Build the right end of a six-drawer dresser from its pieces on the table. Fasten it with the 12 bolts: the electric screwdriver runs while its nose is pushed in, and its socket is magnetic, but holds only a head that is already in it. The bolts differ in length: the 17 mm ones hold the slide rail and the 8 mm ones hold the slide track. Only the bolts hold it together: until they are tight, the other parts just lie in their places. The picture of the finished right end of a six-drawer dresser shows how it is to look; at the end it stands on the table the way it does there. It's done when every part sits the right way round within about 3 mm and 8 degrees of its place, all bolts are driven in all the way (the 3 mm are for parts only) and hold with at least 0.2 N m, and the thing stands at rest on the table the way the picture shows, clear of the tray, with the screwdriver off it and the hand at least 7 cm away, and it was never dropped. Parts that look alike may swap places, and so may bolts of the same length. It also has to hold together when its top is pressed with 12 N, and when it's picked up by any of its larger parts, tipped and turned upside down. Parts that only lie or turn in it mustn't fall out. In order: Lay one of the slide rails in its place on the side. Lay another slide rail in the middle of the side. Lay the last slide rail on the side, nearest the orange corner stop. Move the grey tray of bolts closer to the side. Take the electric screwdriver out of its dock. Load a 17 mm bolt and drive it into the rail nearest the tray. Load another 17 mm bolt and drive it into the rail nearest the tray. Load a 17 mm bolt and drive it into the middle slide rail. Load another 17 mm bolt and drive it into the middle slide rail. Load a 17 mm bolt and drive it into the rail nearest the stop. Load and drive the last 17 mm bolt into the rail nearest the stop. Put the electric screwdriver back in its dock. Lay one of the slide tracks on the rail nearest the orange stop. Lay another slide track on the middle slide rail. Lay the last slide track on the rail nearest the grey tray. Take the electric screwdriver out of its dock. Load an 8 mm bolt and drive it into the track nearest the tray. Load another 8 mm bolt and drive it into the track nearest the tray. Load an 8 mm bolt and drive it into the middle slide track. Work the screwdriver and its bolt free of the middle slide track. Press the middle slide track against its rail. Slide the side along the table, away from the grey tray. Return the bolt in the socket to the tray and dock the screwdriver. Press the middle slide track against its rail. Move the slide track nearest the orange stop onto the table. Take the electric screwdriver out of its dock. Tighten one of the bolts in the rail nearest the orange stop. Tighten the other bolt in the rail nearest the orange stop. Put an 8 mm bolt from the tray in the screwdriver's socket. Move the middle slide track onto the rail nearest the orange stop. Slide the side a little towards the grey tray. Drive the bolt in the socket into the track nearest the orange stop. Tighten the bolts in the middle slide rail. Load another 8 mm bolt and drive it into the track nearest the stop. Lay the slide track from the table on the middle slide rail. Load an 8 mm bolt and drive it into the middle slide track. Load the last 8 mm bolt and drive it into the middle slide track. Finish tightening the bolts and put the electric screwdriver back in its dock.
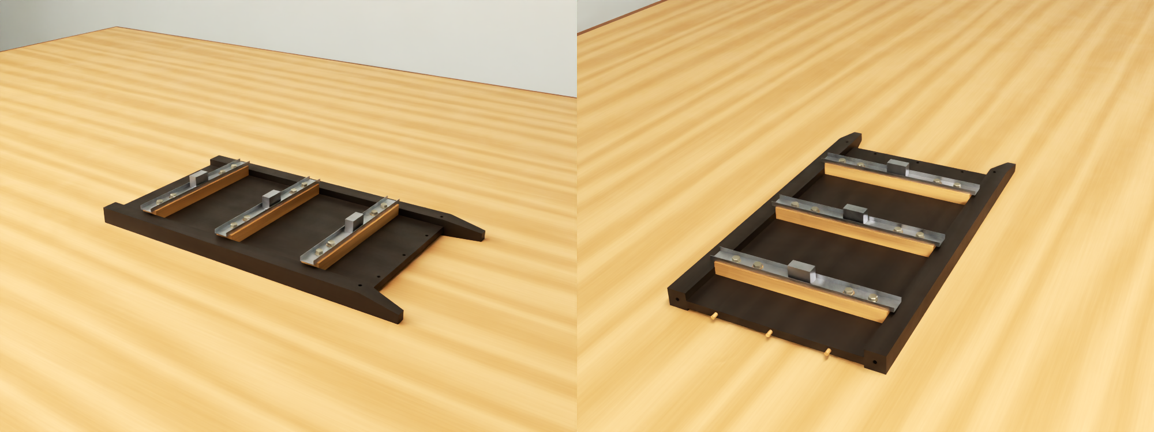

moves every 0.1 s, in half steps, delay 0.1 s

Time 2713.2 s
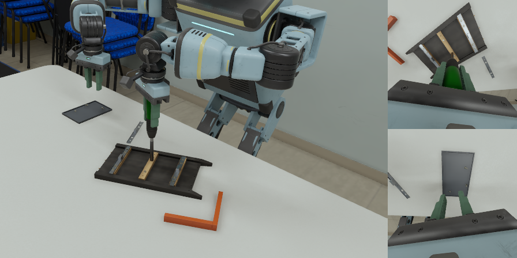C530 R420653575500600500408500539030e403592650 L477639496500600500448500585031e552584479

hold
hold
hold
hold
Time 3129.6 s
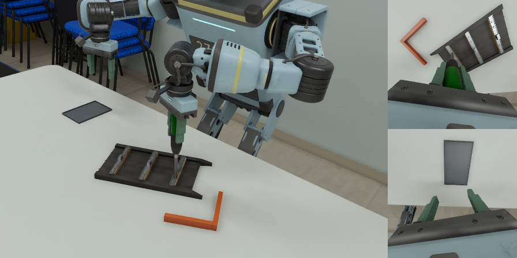C530 R426643581500600500408500540070e407607653 L495639477500600498448502585031e571588474

hold
hold
hold
hold
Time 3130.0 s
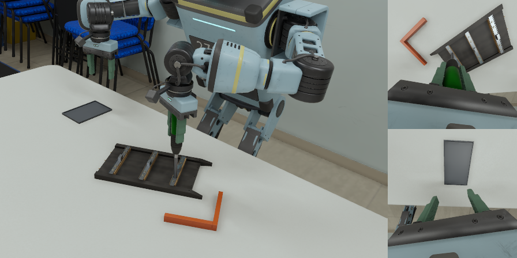C530 R426643581500600500408500540070e407607653 L495639477500600498448502585031e571588474

L498500501
L498500494509500498500
L496500485516500498500
L496500478525500496500
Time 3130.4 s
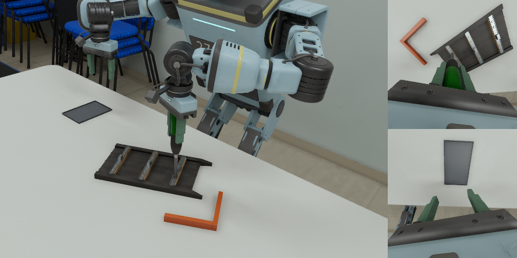C530 R426643581500600500408500540070e407607653 L494639476501600500448500585031e571588474

L494502472529500495500
L491504466531500494500
L493506462531500494500
L495510464531500494500
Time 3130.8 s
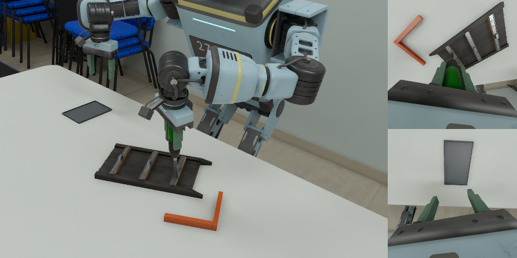C530 R426643581500600500408500540070e407607653 L493639470505598521448485584031e566591475

L494512466529498495500
L495510474524498494500
L495504481516500495500
L497498490509500498500
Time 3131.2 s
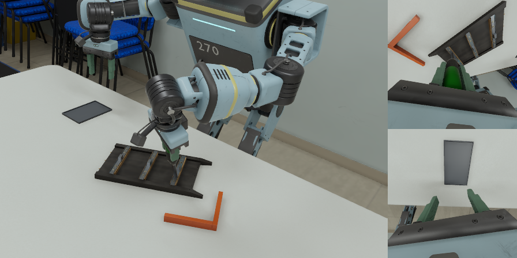C530 R426643581500600500408500540070e407607653 L492642463509590542446469578031e554593478

L498492497
L500484500498500501500
L501476504496500501500
L502470506493500501500
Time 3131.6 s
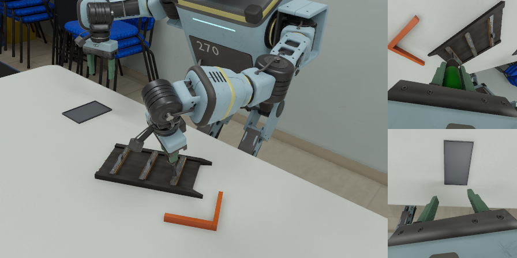C530 R426643581500600500408500540070e407607653 L492641462509589546446466577031e551593480

L503468510488500501500e529478488
L502458519482500503500
L505446526476500506500
L505436532471500508500
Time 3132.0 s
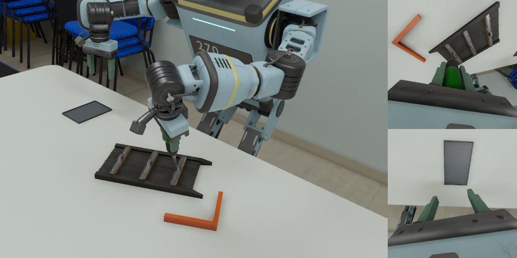C530 R426643581501600500408500540070e407607653 L492634465508593537447473580031e557588477

L504430535468500507500
L507432535469500506500e534454494
L511434534471500505500
L509446528475500504500
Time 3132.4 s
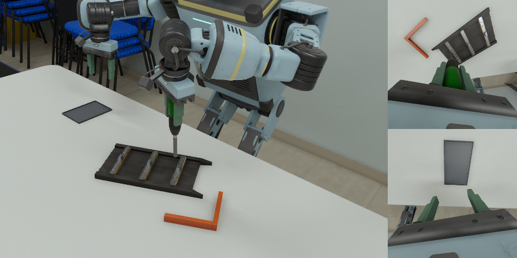C530 R426643581501600500408500540070e407607653 L493620472503599514448489585031e566580475

L504456522482500503500
L501476512491500502500
L501490504
hold
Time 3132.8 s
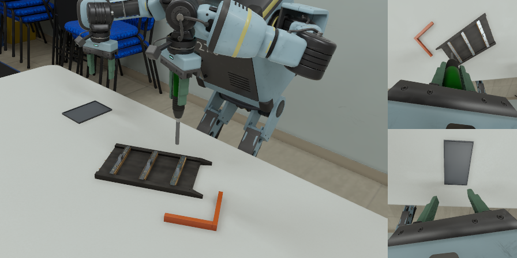C530 R426643581501600500408500540070e407607653 L494611477500600500448500585031e569574475

L500498500500500500500
hold
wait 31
B500503500
B500507500
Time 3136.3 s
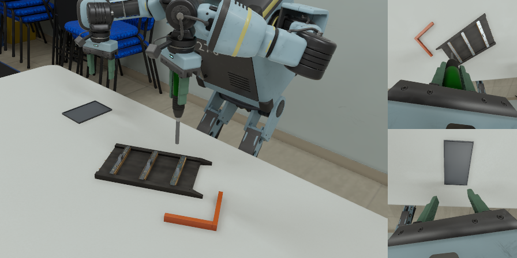C530 R426643581501600500408500540070e407607653 L494611477500600500448500585031e569574475

B500512500
B500517500
B500521500
B500525500
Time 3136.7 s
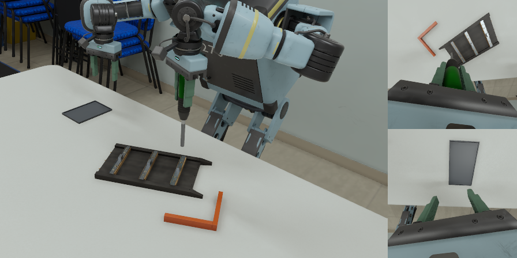C530 R430643578501600500408500540070e410607650 L499611473500600500448500585031e573574472

B500529499
B499531499
B499533500
B500535500
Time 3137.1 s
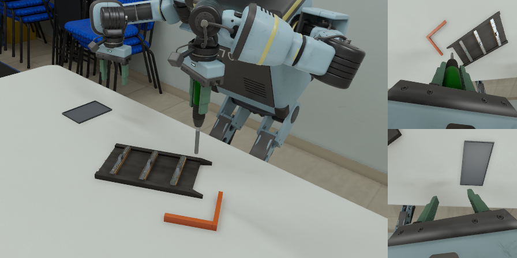C530 R440643570501600500408500540070e420607643 L509611465500600500448500585031e582574465

B500537500
B500538500
B500538500
B500538499
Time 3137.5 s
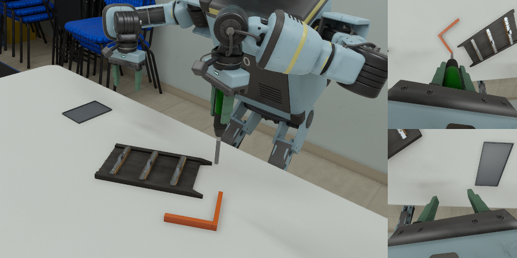C530 R453643560500600500408500540070e432607633 L521611455500600500448500585031e594574455

B499536499
B499535500
B500533500
B500530500
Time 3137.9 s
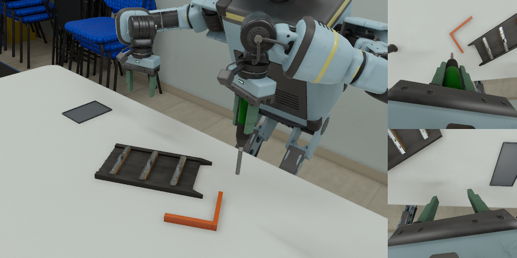C530 R465643550500600500408500540070e444607624 L533611446500600500448500585031e606574445

B500527500
B500523500
B500520499
B500515499
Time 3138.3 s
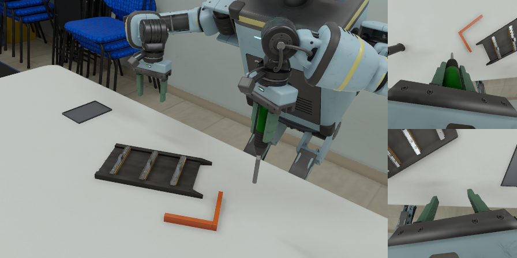C530 R474643543500600500408500540070e454607616 L542611439500600500448500585031e615574437

B500511500
B500506500
hold
hold
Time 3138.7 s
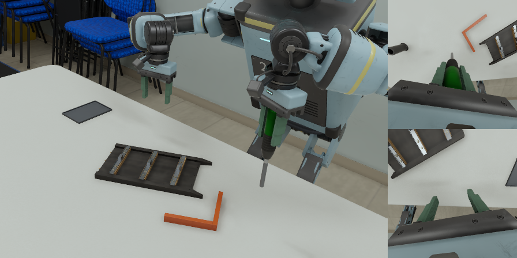C530 R477643541500600500408500540070e458607613 L545611436500600500448500586031e619574434

hold
hold
hold
hold
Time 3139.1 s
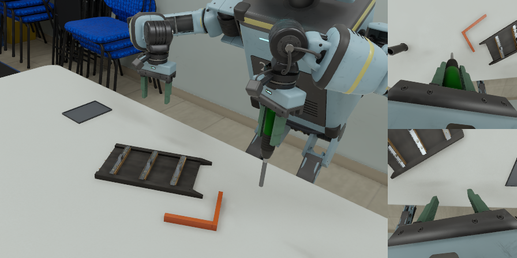C530 R477643541501600500408500540070e458607613 L545611436500600500448500586031e619574434

hold
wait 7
L505498496
L515498483
L530498467
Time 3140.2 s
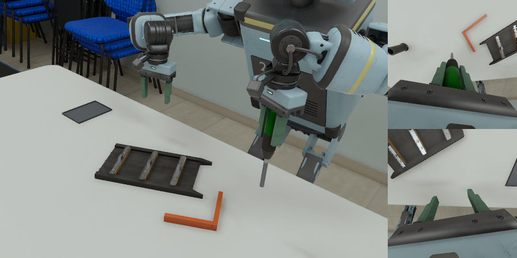C530 R477643541501600500408500540070e458607613 L545611436500600500448500586031e619574434

L547498450
L562500439
L567502433498500501500
L570502430e562504498
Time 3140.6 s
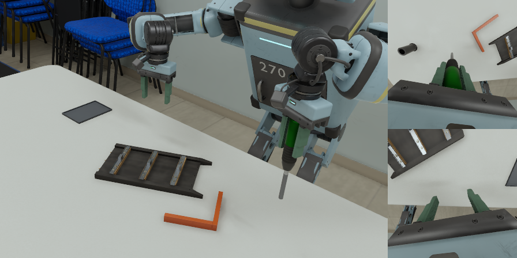C530 R477643541501600500408500540070e458607613 L556611424500600500448500586031e628576433

L569500433
L569496436
L568496431
L570498427498498501500e542500505
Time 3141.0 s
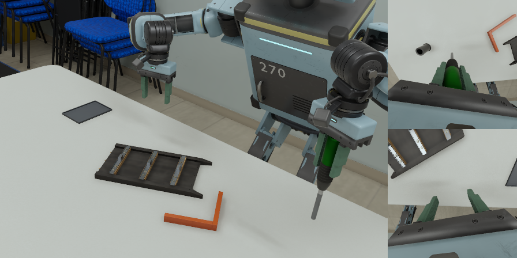C530 R477643541501600500408500540070e458607613 L571611410500600500448500586031e640577433

Re500500500 L567502430
L565502434e532498505
Re498510497 L568508437
L564490439e528490506
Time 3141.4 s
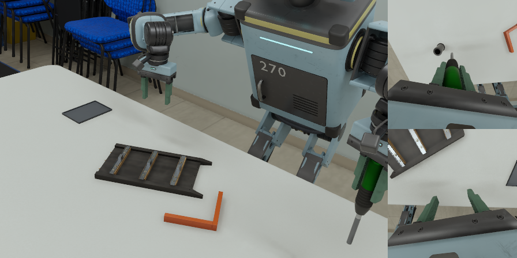C530 R477643541500600500408500540070e458607613 L586611395499600499448500585031e648579433

L555506457
L535490470498500501500
L517500486
hold
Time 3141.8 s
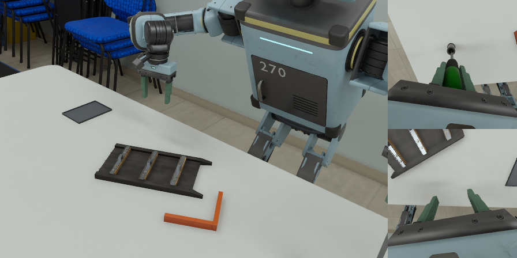C530 R477643541500600500408500540070e458607613 L596612386499600499448500585031e653578434

hold
hold
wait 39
L499506498
L498522497
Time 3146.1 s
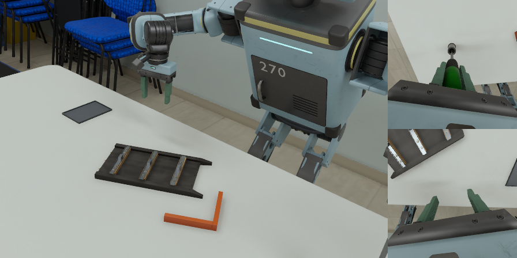C530 R477643541500600500408500540070e458607613 L596612386499600499448500585031e653578434

L496532495
L499534496
L499534498
L498534501
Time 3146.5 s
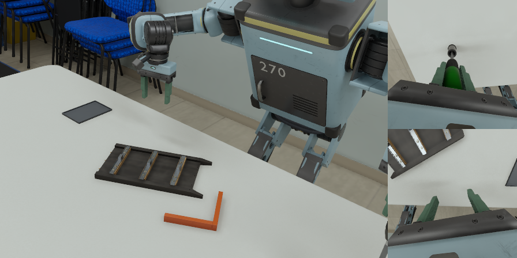C530 R477643541501600500408500540070e458607613 L595619385499600499448500585031e653580434

L500542500
L500554497
L502562499e508518501
L503562500
